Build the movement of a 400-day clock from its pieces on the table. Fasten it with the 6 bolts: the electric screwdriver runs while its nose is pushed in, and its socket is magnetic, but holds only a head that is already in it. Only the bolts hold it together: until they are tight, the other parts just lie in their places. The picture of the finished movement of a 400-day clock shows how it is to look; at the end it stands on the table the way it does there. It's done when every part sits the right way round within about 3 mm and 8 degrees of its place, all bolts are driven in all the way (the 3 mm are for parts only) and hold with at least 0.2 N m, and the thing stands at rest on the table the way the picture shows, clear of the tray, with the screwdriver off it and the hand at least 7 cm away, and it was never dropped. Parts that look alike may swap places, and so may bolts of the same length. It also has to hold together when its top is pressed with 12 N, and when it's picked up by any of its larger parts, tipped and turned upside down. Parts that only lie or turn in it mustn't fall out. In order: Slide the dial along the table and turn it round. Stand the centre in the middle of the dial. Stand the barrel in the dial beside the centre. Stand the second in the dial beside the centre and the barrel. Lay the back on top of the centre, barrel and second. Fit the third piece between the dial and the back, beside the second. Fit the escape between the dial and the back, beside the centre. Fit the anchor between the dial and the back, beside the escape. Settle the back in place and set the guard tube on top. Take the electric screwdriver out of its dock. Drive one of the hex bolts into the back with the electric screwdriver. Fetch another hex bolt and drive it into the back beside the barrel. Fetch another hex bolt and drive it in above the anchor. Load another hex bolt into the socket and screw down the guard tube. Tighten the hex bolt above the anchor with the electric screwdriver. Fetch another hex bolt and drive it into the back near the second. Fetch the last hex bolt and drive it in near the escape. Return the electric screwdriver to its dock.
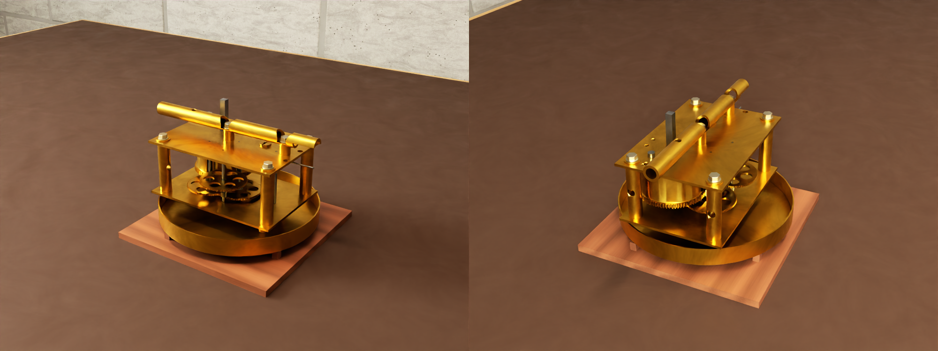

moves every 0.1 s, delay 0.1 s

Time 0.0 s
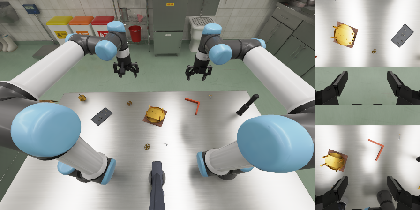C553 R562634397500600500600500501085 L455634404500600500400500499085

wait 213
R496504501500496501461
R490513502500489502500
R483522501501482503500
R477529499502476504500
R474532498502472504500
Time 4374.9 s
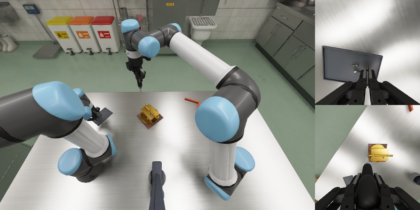C553 R473629395501600500564500423034 L385708371502600501456501410003

R512525485 L535491531486513480500
R506523492 L540492532485513479500
R502518497 L542492529485512478500
R500511499 L543490526485510479500
R500505500 L544489525484509479500
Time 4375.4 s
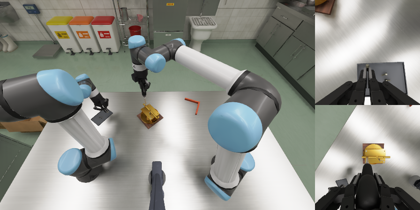C553 R479642387501600500564500423034 L403701386531591473436499423003

L545489524484508480500
L546488523484507481500
R500499500 L546487521484506482500
L547487519484505483500
L547488518483503484500
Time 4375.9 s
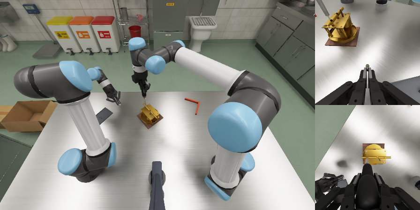C553 R479644387501600500564500423034 L428695399552565444426502433003

L546488517483502485500
L546488517483502486500
L546489515484501488500
L544493510485500490500
L536498500489499493500
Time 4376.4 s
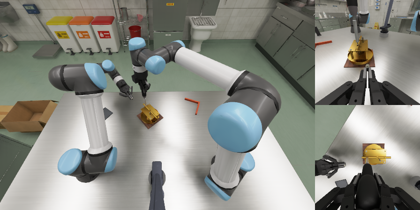C553 R479644387501600500564500423034 L452688407560533427423501437003

L526501492494499496500
L517502489
L510502490
L505502494
R500499500 L501501499500500500500
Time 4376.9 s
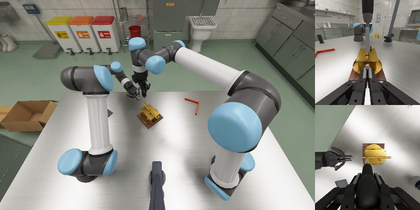C553 R479644387501600500564500423034 L465688404562521425423500436003

L500500500
hold
hold
hold
hold
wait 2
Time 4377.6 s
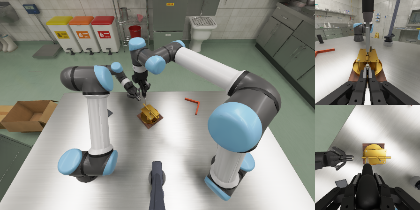C553 R479644387501600500564500423034 L466689404562521425423500436003

hold
hold
hold
hold
hold
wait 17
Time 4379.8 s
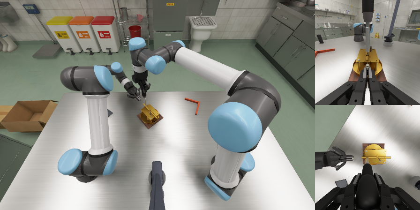C553 R479644387501600500564500423034 L466689404562521425423500436003

hold
hold
hold
hold
hold
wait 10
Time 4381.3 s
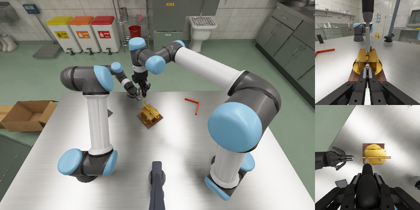C553 R479644387501600500564500423034 L466689404562521425423500436003

hold
hold
hold
hold
hold
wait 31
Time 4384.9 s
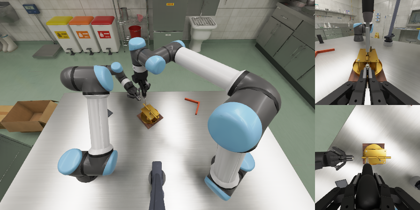C553 R479644387501600500564500423034 L466689404562521425423500436003

hold
hold
hold
hold
hold
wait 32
